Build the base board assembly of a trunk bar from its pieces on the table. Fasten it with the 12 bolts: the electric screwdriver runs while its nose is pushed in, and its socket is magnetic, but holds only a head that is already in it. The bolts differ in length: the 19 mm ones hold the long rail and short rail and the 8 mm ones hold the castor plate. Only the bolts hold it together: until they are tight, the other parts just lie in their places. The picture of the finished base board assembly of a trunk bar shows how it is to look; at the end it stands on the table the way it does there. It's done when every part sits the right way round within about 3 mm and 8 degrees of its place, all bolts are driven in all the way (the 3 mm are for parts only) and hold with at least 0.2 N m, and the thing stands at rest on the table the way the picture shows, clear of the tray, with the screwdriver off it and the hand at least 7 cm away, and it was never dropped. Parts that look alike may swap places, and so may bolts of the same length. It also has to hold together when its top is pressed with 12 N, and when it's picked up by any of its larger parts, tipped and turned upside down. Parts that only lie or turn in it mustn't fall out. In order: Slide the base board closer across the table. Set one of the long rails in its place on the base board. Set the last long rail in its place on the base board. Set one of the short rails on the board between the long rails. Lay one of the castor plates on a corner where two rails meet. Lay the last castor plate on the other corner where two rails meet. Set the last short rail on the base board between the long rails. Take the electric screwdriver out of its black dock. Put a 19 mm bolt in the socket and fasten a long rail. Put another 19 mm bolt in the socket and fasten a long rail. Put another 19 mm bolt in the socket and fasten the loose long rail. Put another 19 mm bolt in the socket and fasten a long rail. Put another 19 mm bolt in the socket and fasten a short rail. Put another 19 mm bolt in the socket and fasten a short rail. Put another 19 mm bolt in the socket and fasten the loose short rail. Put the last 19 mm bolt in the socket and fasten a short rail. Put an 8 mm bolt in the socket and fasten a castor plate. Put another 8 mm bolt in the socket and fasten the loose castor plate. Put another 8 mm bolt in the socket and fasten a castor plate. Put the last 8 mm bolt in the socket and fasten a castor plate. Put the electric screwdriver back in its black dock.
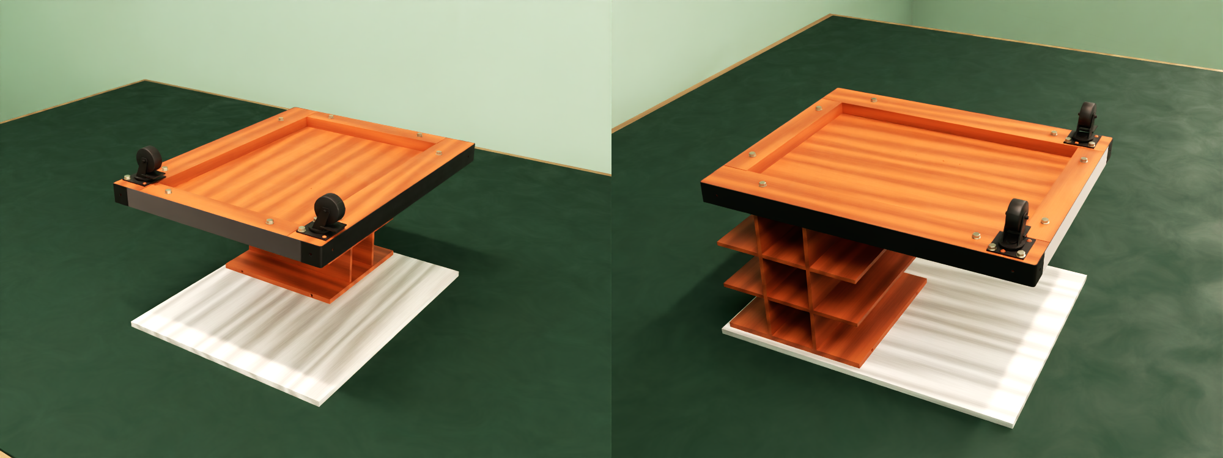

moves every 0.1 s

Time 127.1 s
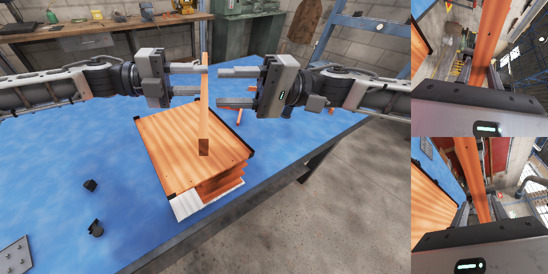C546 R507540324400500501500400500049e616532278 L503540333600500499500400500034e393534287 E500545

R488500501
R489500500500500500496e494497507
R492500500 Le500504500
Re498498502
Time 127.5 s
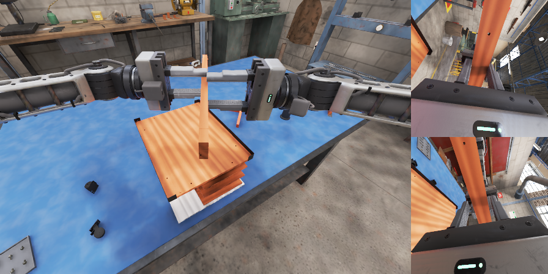C546 R502542325400500501500400500048e614534281 L503542333600500499500400500034e393536287 E500545

Le500505500
Re500497500
hold
R500498500
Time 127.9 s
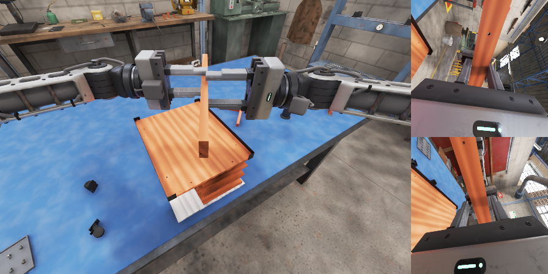C546 R501541325400500501500400500048e614533281 L503541333600500499500400500034e393536287 E500545

hold
hold
hold
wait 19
R500500500500500500460
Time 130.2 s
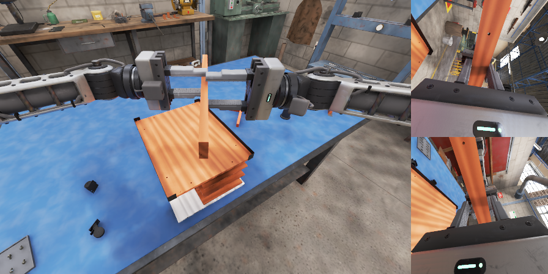C546 R501542325400500501500400500048e614533281 L503541333600500499500400500034e393536287 E500545

R500500500500500500460
R500500500500500500466
hold
hold
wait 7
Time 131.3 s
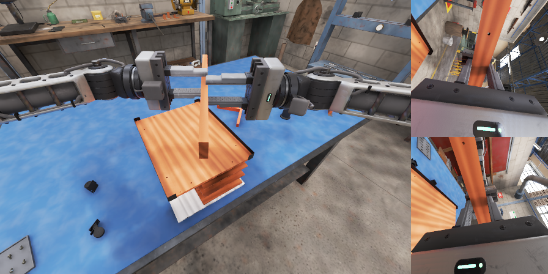C546 R501542325400500501500400500034e614533281 L503541333600500499500400500034e393536287 E500545

L500500500500500500515
L500500500500500500514
hold
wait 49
L497500500
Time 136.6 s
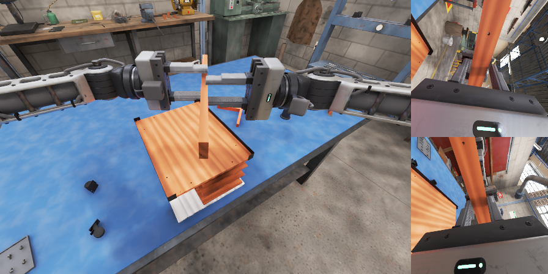C546 R501542325400500501500400500034e614533281 L503542333600500499500400500048e393536287 E500545

L489500500
L479500499500500501500
L468501498500500504500
L460502496500500508503
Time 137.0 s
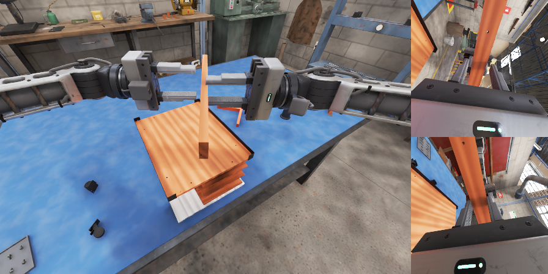C546 R501542325400500501500400500034e614533281 L496542333600502499502400500048e388534283 E500545

L454504494500500515500
R503501500500500497500 L453507492500500522506
R511504501500500490500 L456511492500500526500
R520507503500500482500 L461514491500501528503
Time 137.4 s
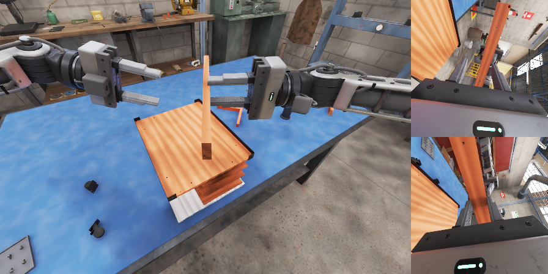C546 R503542325400506501494400500034e614530280 L475545330595531500531405500054e381526271 E500545

R530511504500500475500 L464514491500501529500
R537513504500500471500 L466512490500500530503e498478489
R539513506500500470500 L465511489500500530500
R539513507500500469500 L464510489500500530503
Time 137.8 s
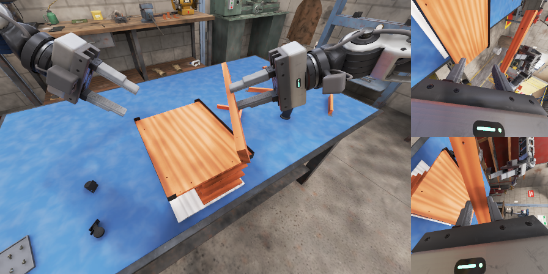C546 R518547327410544501456410501034e616513274 L460550326574567500567426500060e379517266 E500545

R539513506500500469500 L464511490499500529500
R540512505500500469500e491474496 L465511491499500529503
R540512504500500468500e492482499 L465509491500501530500
R540511503500500468500e491487503 L464507491500501530503
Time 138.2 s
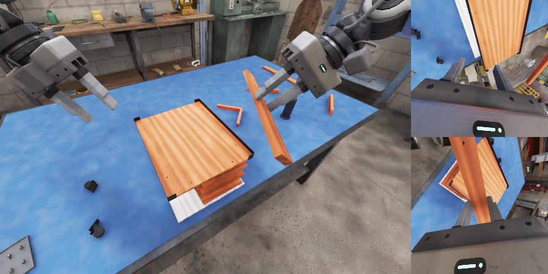C546 R535552329438579501421438501034e613502272 L444554322540592500592460500066e380512264 E500545

R540509504499500469500e490488505 L465505490500500529500
R539508505499499469500e488488507 L469505491500500525500
R539507504500499470500e488490509 L477503493500501519500
R535506503500499473500 L486502495500501513500
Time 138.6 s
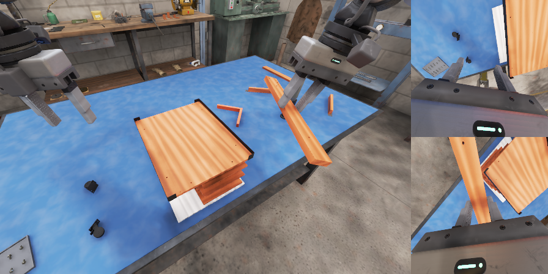C546 R552556330478598501402478502034e609498274 L431556318506600500600494500069e381508264 E500545

R526504502500500480500
R517503501500500487500e494498504 L499500499499500502504
hold
R502501500499499498500 L500500500500500500497
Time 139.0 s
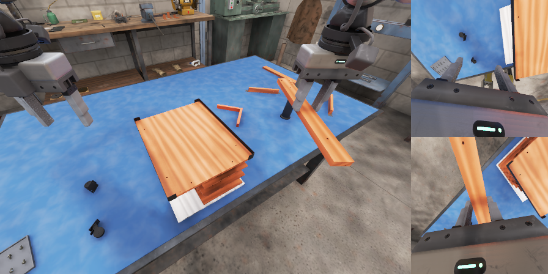C546 R560557331499600500400499502034e607496275 L430556318500600500600500500073e381507265 E500545

hold
R499500500500500500500
hold
hold
hold
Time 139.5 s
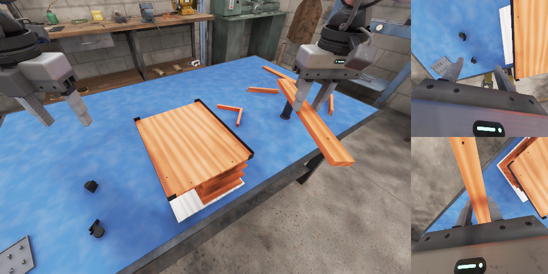C546 R560557331499600500400499502034e606496276 L430556318500600500600500499070e381507265 E500545

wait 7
B500500502
R497500501500499500500 L498500498 B500500510
R491500504500498500500 L493500494500498500500 B500500523
R483500508500496500500 L485500489500495500500 B500500537
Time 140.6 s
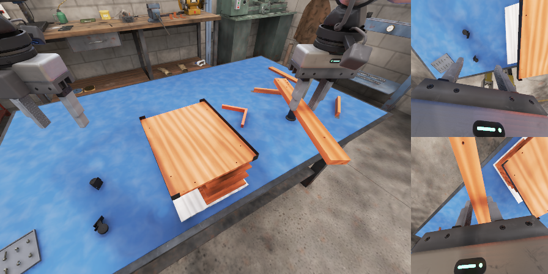C546 R558557332499600500400499500034e605496277 L428556317500600500600500500070e380508263 E500545

R477499510500494500500 L481500486500494500500 B500500550
R476500510500494500500 L481500484500494500500 B500500561
R478500509500495500500 L483500485500495500500 B500500569
R482500507500496500500 L486500488500496500500 B500500573
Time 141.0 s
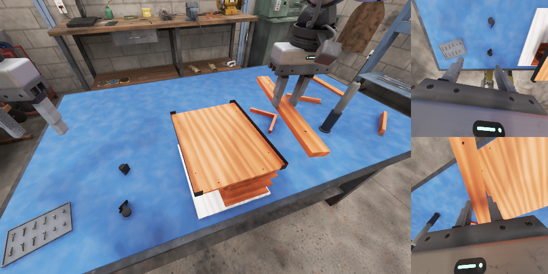C546 R548557336499600499400499491034e600495281 L420556310500600500600500510070e377514259 E500545

R488499505501497500500 L490500491500497500500 B500500574
R494500503501498500500 L495500495 B500500572
R500500500 L500500499 B500500567
R505500498500501500500 L504500503 B500500559
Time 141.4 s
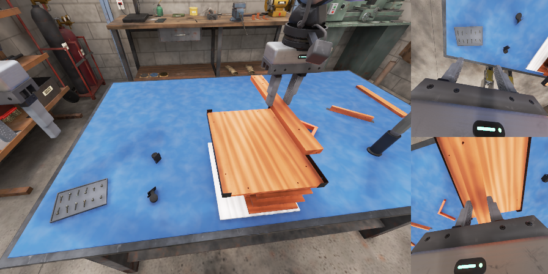C546 R546557337500600500401500489034e595495285 L418556308500600500599500512070e374516253 E500545

R511499496500503500500 L508500507499502500500 B500500549
R516499494500504500500 L513499511500504500500 B500500536
R521500491500505500500 L517499514500506501500 B500500522
R524500489500506500500 L519500516500506501500e512483519
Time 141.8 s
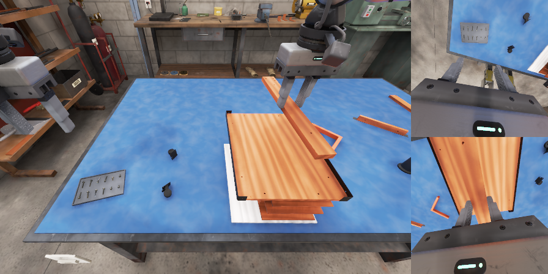C546 R553557334500600500400500496034e601495281 L424556313500600500600500505070e377512258 E500545

R523500489500506500500 L519500516500506500500
R518500491500505500500 L515500512500505500500
R511499495 L509500507
L504500503
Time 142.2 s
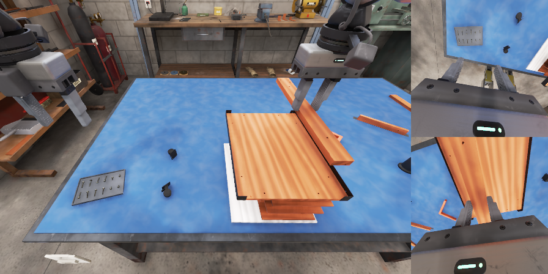C546 R559557331500600500400500501034e606496276 L429556317499600500600501500070e381507264 E500545

R501500499
hold
L500500500
hold
hold
R500500500
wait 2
E498500
E481500
E453500
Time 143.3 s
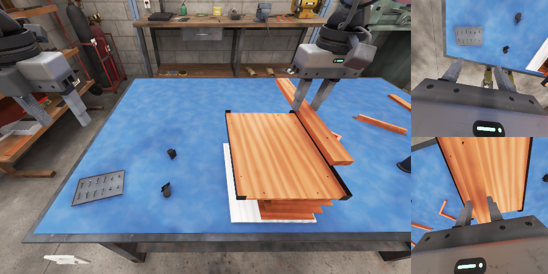C546 R559557331500600500400500501034e606497276 L429556317500600500600500500070e381507264 E500545

E425500
E413500
E426500
hold
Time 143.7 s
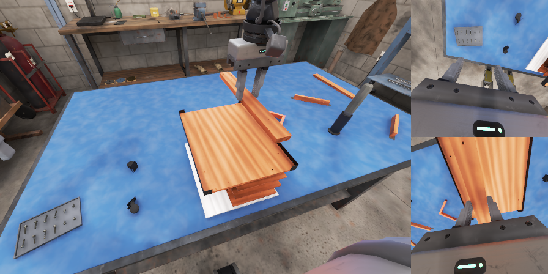C546 R524557345500600500405500468034e586497308 L405556289500600500594500533070e377507223 E481545

hold
hold
hold
hold
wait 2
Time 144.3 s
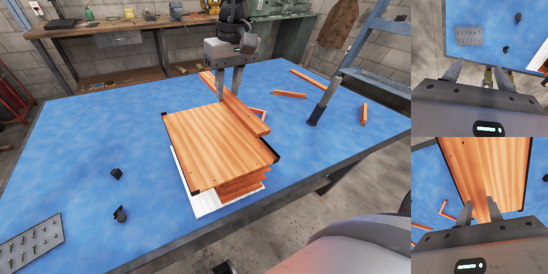C546 R515557346500600500408500461034e580497314 L401556282500600500592500540070e378507214 E477545

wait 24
R501501505
R502504512
R503507522
R503509531
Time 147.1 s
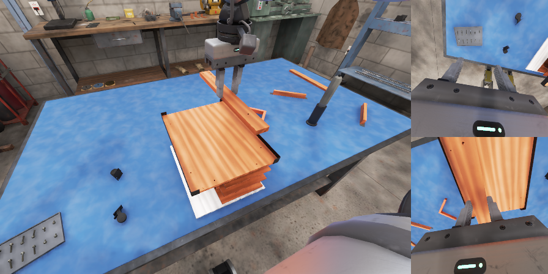C546 R516558350500600500408500461034e579498316 L401556282500600500592500540070e378507215 E477545

R504510536
R505510537
R505508533
R503507528
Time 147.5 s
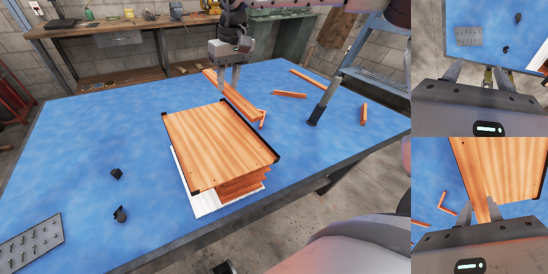C546 R518563366500600500408500461034e573502320 L401556282500600500592500540070e378507214 E477545

R501505521
R500503514
R500500507
hold
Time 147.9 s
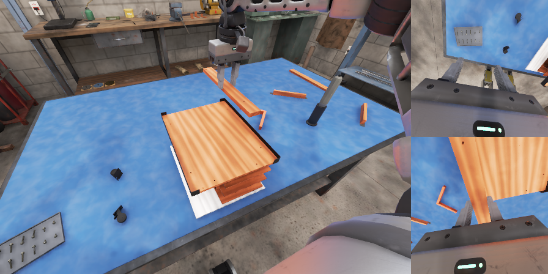C546 R519564373500600500408500461034e570504322 L401556282500600500592500540070e378507214 E477545

hold
R500500500
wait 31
R501501498
R504504493
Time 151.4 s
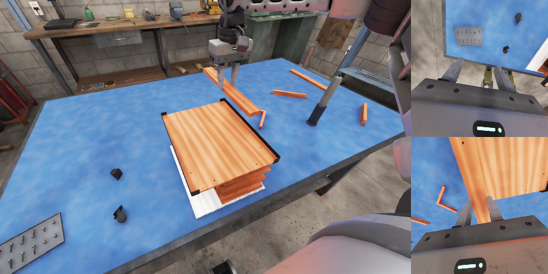C546 R519564372500600500408500461034e570504322 L401556282500600500592500540070e378507214 E477545

R508507487
R512511479499500500500
R514513474e526508493
R515515471498501500500
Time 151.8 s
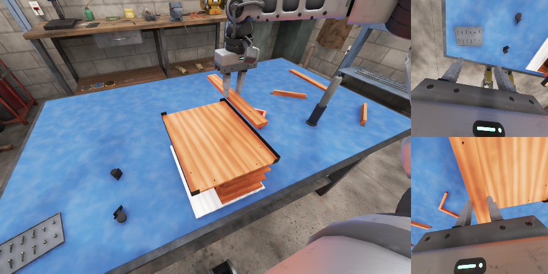C546 R523569364500600500408500461034e579506319 L401556282500600500592500540070e378507215 E477545

R514516471
R513515472499500499500
R511514475499500499500
R508512483
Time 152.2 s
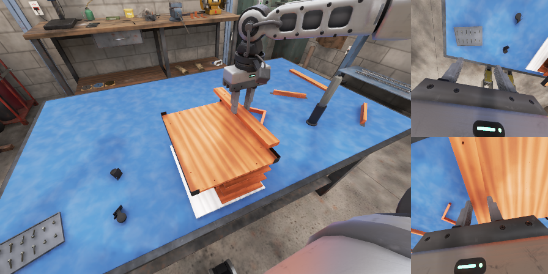C546 R528574354500600499408500462034e588509316 L401556282500600500592500540070e378507214 E477545

R505511490499500500500
R503510495e505510501
R501510498
R500509501
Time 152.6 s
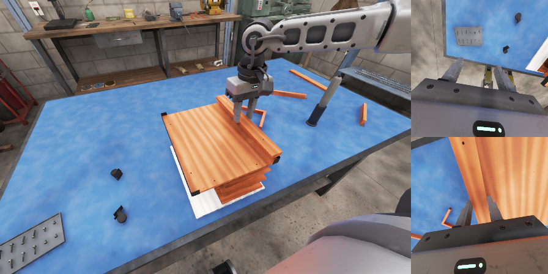C546 R530580350501600497408500462034e591513315 L401556282500600500592500540070e378507215 E477545

R499507501
R498503502
R498501502
R499501502
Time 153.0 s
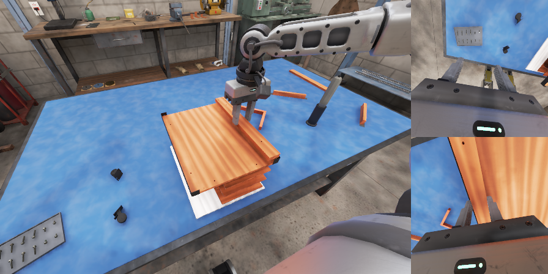C546 R529582350501600497407500462034e590513316 L401556282500600500592500540070e378507215 E477545

hold
R499502502501500501500
R499503502502500501500
R500503502
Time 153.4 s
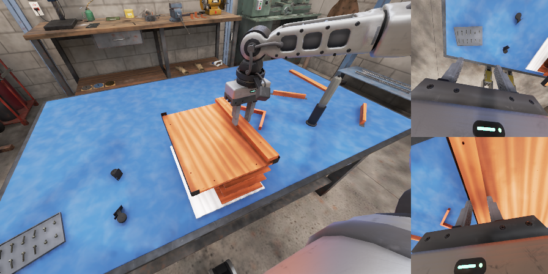C546 R529583350500600498407499462034e591514316 L401556282500600500592500540070e378507215 E477545

R501503502
R502502503501500500500
R502501503
R503500503
